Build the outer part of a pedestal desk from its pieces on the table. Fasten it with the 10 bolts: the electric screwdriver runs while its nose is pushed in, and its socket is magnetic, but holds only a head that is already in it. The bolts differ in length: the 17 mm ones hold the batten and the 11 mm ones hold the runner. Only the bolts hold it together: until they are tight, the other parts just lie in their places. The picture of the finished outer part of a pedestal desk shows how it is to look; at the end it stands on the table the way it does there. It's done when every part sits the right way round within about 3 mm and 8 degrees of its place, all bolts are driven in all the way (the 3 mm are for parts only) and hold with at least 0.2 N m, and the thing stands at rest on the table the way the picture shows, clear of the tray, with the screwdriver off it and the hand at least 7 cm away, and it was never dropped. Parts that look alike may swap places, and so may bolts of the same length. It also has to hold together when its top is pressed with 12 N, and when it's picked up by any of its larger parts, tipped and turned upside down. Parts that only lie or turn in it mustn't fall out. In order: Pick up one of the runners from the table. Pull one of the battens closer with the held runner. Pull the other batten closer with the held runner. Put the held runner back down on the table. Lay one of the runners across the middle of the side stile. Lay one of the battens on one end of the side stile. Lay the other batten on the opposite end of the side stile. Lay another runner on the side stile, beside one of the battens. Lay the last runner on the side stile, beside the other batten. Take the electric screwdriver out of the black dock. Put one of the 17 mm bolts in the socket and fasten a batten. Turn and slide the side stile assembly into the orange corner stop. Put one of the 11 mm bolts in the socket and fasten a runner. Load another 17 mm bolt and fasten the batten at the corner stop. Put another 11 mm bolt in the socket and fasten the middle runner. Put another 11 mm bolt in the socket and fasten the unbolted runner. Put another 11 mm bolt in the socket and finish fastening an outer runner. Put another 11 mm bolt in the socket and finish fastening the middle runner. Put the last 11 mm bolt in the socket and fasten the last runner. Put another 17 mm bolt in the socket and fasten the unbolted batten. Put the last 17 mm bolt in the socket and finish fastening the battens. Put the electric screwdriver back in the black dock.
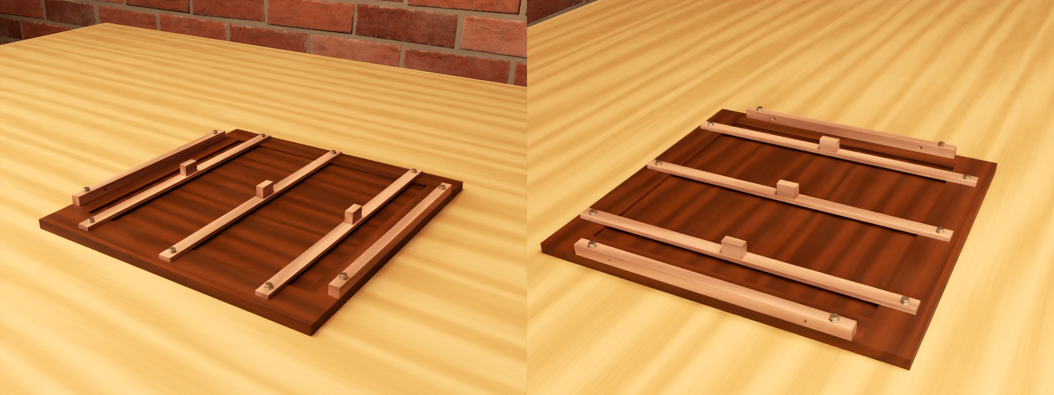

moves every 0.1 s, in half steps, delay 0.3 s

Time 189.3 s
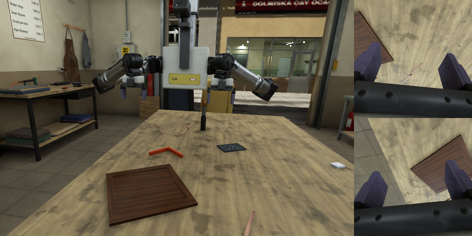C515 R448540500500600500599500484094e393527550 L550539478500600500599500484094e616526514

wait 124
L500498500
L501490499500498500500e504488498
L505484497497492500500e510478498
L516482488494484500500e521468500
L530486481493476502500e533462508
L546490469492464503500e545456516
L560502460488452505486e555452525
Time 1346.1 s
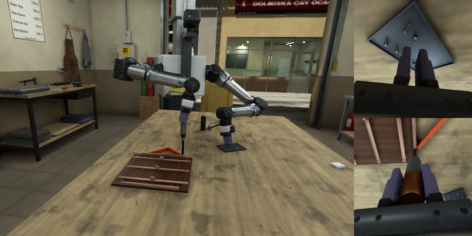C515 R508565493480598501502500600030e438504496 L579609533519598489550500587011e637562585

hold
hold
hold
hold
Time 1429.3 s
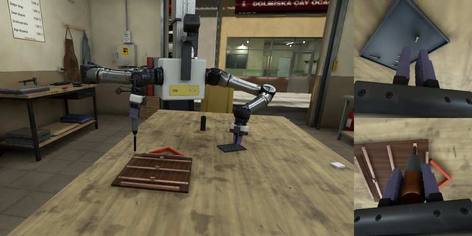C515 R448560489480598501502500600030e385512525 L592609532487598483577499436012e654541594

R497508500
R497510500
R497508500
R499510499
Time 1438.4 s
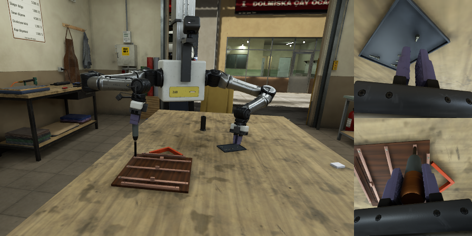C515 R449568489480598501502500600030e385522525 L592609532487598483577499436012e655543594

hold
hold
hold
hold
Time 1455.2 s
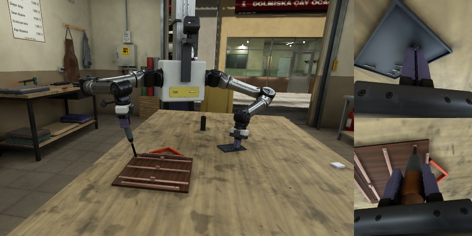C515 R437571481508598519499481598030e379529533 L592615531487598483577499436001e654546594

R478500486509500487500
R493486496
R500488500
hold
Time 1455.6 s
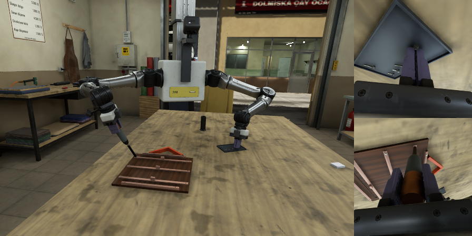C515 R430573476524592530495470595030e379530533 L592615531487598483577499436001e654545594

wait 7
R500496500 L500500500
R501490499 L499494499499502499500
R507482498499498499500 L497486495496506499500
R518472500496494499500 L492476482493514496500
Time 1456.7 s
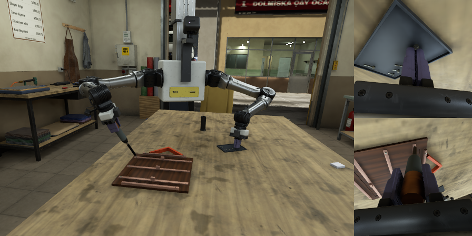C515 R430572476523592530495470595030e379530533 L592615531487598483577499436001e654545594

R536468502493488499500 L487472467487524494500
R557466505489484501500 L477468450481534488500
R574466507489480501500 L469468435475544486500
R590468510486478501500e530496463 L459474423471552482500
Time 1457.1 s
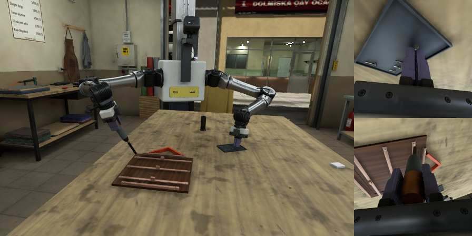C515 R432568476523593529492472596030e380529532 L591612529487597480572495431001e653544592

R598472510485476502500 L452482415467558476500e470502434
R600474511485476502500 L450486418464560471500
R599476512485474502500 L450484424464560468500
R601478512485474502500 L449488434464560465500
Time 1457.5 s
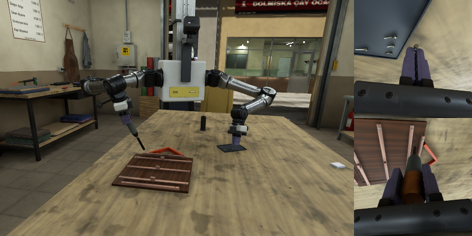C515 R449562478518596523478481596030e386528525 L584606516489594467545475414001e649545580

R603478511486474504500 L448488438465558461500
R601478509486474504500 L447490442465556458500
R600480511486474504500 L449492446466554454500e460492443
R600478511488474505500 L448494456467552452500
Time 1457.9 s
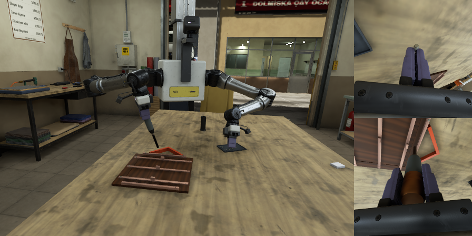C515 R469557480512598514462491592030e398528514 L573603501492585448497448415001e641545568

R601478509488474505500e588480452 L448496465467550450500
R601476507488474505500e588460458 L450500475470548447500
R598476507486474507500 L449502482470544444500
R600472508488474508500e597456469 L448500489469542441500
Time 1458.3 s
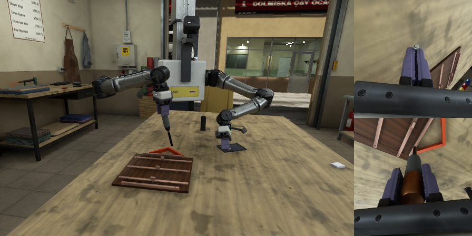C515 R490553482506600507445498583030e415526504 L562602490495573431449439440001e633544557

R600478511489474509500e598448474 L449506497471538439500
R600472511488474508500 L452502506472534441500
R598476510488474508500e601452488 L457502510474528445500
R594484508489476509500e599448497 L464502511479522455500
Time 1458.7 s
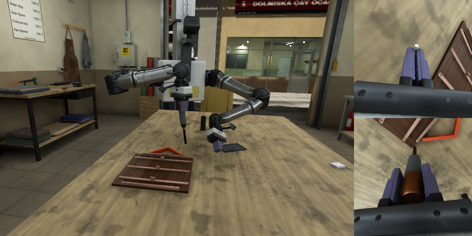C515 R511548484499600498430501572030e435517497 L552602487498557418413459474001e622542547

R586486509491478508500 L474496509485516465500
R570490509493482507500 L485494505491510476500
R551500505495486506500 L490496502493506486500
R531504504497492503500
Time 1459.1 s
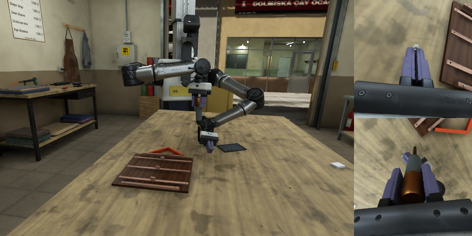C515 R531544486494599490419501558030e455507495 L543602489500543409400491496001e613543541

R516506503499496501500
L500500500
hold
hold
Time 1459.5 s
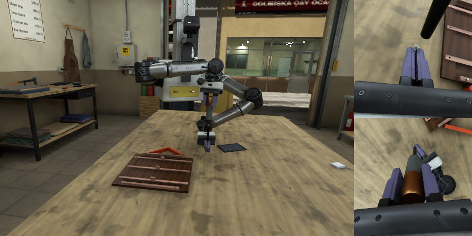C515 R540544487491599486414500551030e464507496 L542602489500539408400500500001e612542540

hold
hold
hold
hold
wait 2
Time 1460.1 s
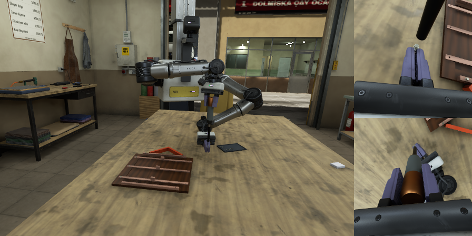C515 R541545487491599486414499550030e464507496 L542602489500539408400500500001e612542540

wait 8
R501504499
R500510497
R500516497499498501500
R500518497
R501516499500500500500
R501512501e497502500 L500498500
R500508500
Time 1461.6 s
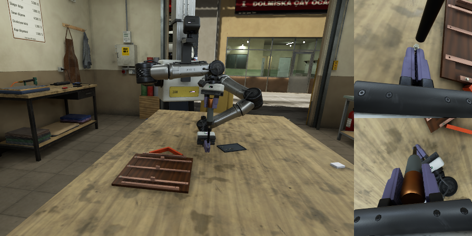C515 R541547486491598485413499550030e464509496 L542602489500539408400500500001e612542540

R500506500
hold
hold
hold
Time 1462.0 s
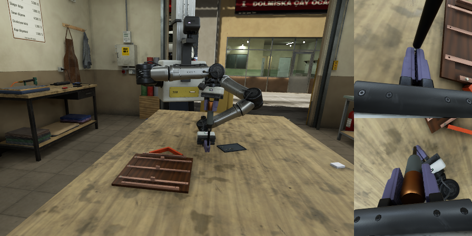C515 R541550486491599485413499550030e464509496 L542601489500539408400500500001e612542540

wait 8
R503500503
hold
R501500501500502500500
R497498500501514499500
R496498499501530499500
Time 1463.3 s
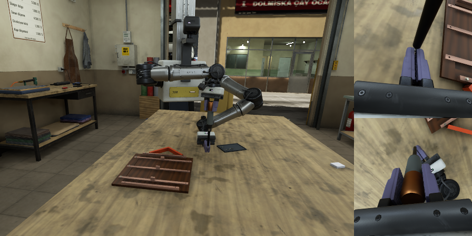C515 R541550487490598485413499550030e464509496 L542601489500539408400500500001e612542540

R499500499500538500500
R503500500500540500500
R501500501500540500500
R499500501500540500500
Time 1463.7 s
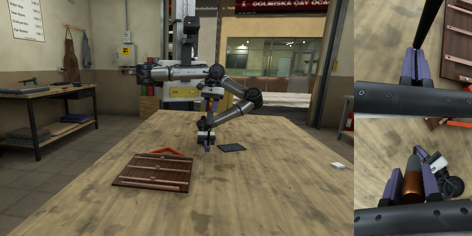C515 R541550487489599487423500564030e465510496 L542601489500539408400500500001e612542540

R499500501500540500500
R499498499500540500500
R500498500500540500500
R499500501500540500500
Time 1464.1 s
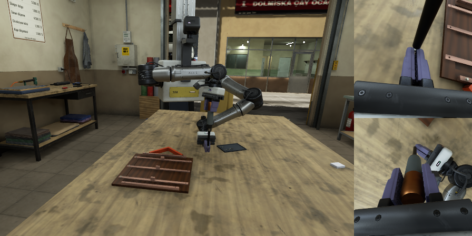C515 R540550487485598491445499583030e466510496 L542601489500539408400500500001e612542540

R500500503500540500500
R500498500500540500500
R500498500500540500500
R500498500500540500500
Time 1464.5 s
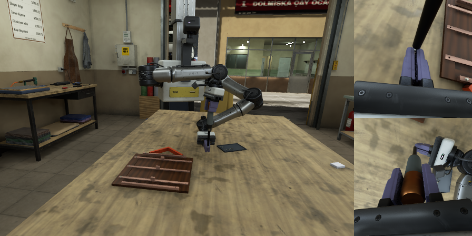C515 R540550487483598495471500596030e467511496 L542601489500539408400500500001e612542540

R501500501500540500500
R501500501500538500500
R500502500500516500500
R500502500499492499500
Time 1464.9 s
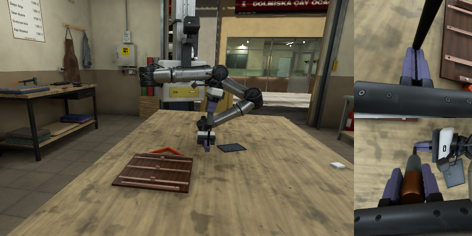C515 R540550488482598501500499600030e468512496 L542601489500539408400500500001e612542540

R500500500499486499500
R500500500500492500500
hold
hold
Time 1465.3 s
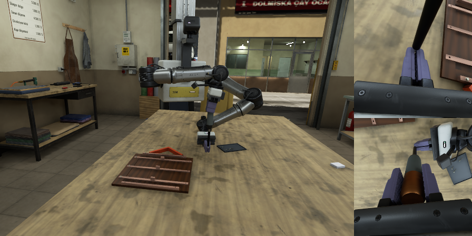C515 R540551488482598501503500600030e468512496 L542602489500539408400500500001e612542540

Re513582501
hold
hold
hold
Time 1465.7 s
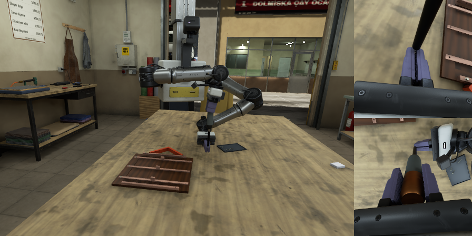C515 R540550488482598500501500600030e469517496 L541601489500539408400500500001e612543540

hold
hold
hold
hold
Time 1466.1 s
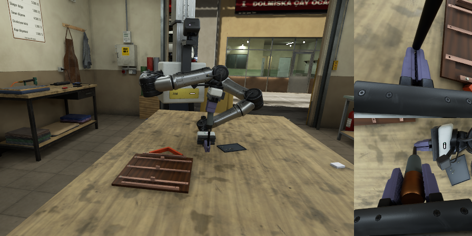C515 R540550488482598501502500600030e469522496 L542601489500539408400500500001e612543540

hold
hold
hold
L500500500500500500515
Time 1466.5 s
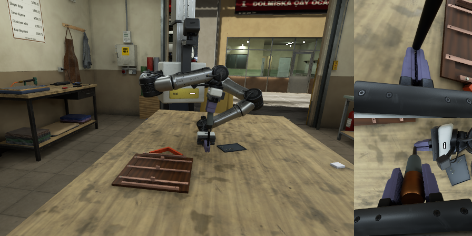C515 R540551488482598501502500600030e469522496 L542602489500539408400500500001e612543540

L501500499500500500510
hold
hold
hold
hold
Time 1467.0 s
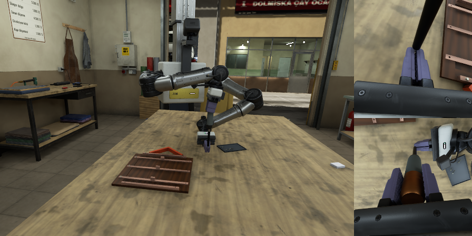C515 R540551488482598500502500600030e469522496 L542602489500540408400500500001e612543540

L500500500
hold
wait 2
L499502504
L498502517
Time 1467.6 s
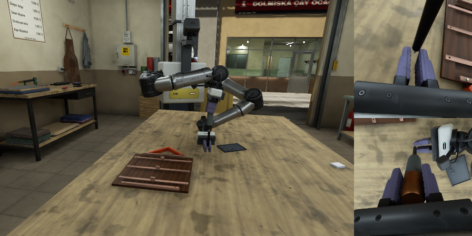C515 R540551488482598501502499600030e469523496 L542601489500539408400500500011e612543540

R500496497 L498502520
R497494495500498500500e496488499 L501500508
R492492485500496500500e490476499 L502500504503500503500
R485492468500492500500e483466498 L505502518510500506500
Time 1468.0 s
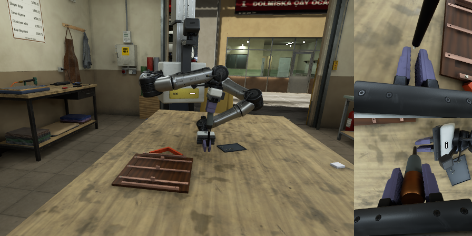C515 R540551488482598501502499600030e469523496 L541602492500539408400500500011e613544540

R479496452500488500500e477460499 L511506539519498514500
R471500437499484499500e472456499 L520508550527494521500
R463502424499480499500e470452500 L526508549536492526503
R455506415499476499500e472458502 L531506541543490530500
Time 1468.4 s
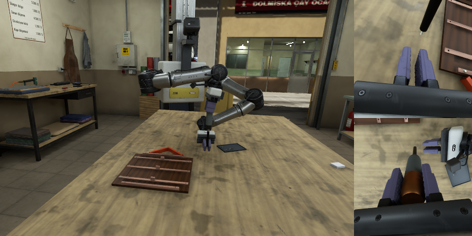C515 R537550482482598500496499600030e466517496 L543602496498546411400495499011e616543542

R452508409500476500500 L533506535547486534500
R453508411500476500500 L537506533550484534500
R455510412500476500500 L539506534553482531497
R455512409499476501500 L538506536554480526500
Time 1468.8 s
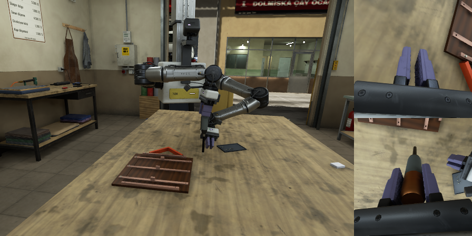C515 R529552465483599497480499598030e461510496 L549604505492568427404476487013e627541549

R455512409499476501500e503504500 L536506537555478525500
R458512415497478500500 L538504536555476522500
R463512427497480500500 L540502536555474519506
R471516442500484500500 L540500536556474515500
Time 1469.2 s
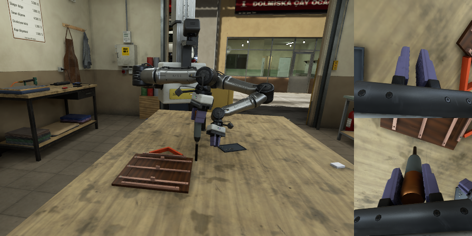C515 R519554447484599495464499593030e460512496 L556605512485588456413467463014e636534556

R479514457500488500500 L538502536557474511500
R488514474500492500500 L535506533554476508500
R495510488 L529508531549478506500e506496505
Re503500500 L524510527541482505500
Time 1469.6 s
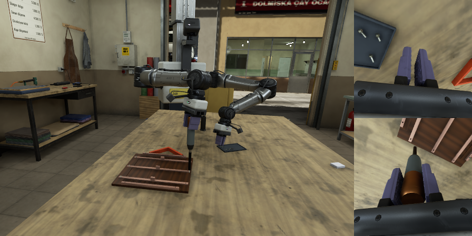C515 R513557434485599493453500588030e462514495 L565606520479597490426477436010e640528560

L518510519531486501500
L512510511518492500500
L504514504510496501500
hold
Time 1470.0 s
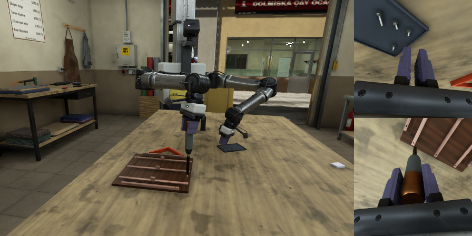C515 R512558432485599492452500588030e463514495 L570607525475596515436496423010e641527561

L501502501501500499500
L501500499
hold
hold
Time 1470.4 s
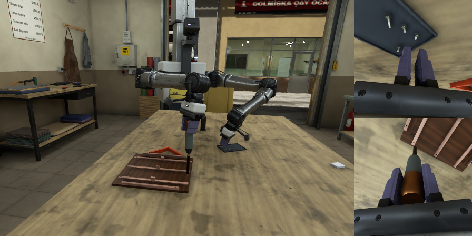C515 R512559432485599492452500588030e463514495 L570609526475595519438500422010e640528561

hold
hold
hold
hold
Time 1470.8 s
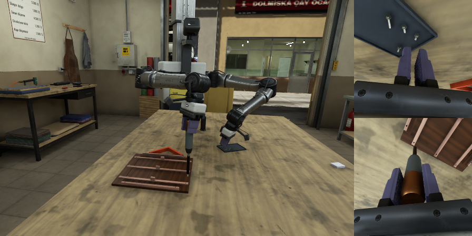C515 R512559432485599492452500588030e463514495 L571609526476595519438500422010e640528561

hold
hold
hold
hold
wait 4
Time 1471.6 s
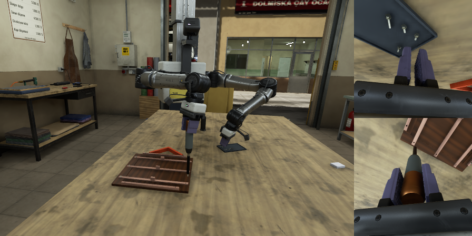C515 R512559432485599492452500588030e463514495 L570609526476595519438500422010e640528561

hold
R499502499
R497506497
R496508496
R496508496
R496508496
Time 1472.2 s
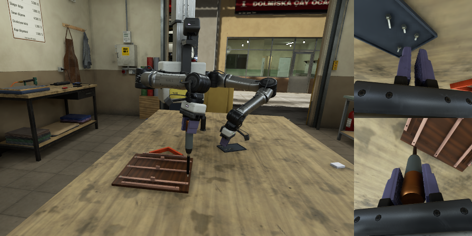C515 R512559432485599492452500588030e463515495 L571609526476595519438500422010e640528561

R497508495
R497508495
R498508496
R497508497
